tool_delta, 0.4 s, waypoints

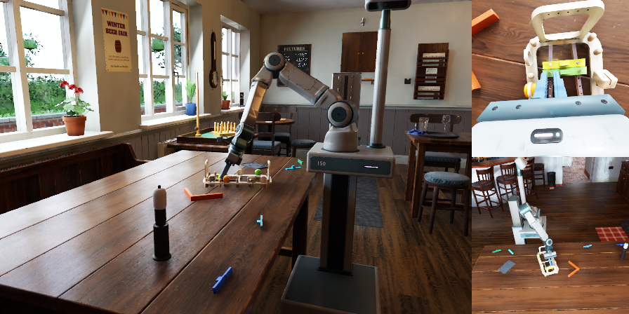R -58 398 1576, -44 90 2, 5 1 100, 11. Base. Camera 444, 0 19 98, 100 0 0

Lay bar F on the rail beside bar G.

R503504483500500501504 B500500500
